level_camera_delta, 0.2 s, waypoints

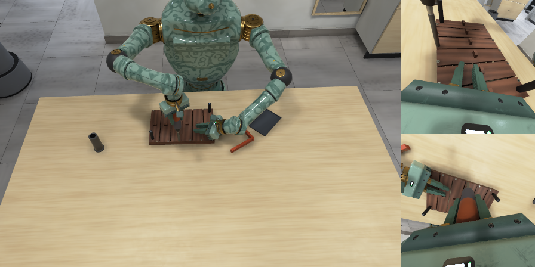R -116 1001 779, 0 100 0, -85 0 -52, 34. L -29 1149 841, -84 46 28, 32 0 95, 20. Base. Camera 1190, -1 82 58, 100 1 0

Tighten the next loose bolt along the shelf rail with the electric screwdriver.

R500496499500500500466 L500503500500500499500 B500500500
